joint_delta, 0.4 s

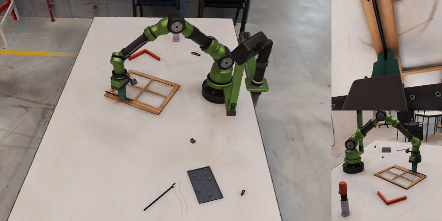R joints -15 43 -9 87 -8 59 13, 480 74 29, 0 0 -100, -42 -91 0, 4. Camera 219 1229 1043, 3 -72 -69, -100 -4 -1

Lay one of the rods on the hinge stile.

R501507502502504489502496
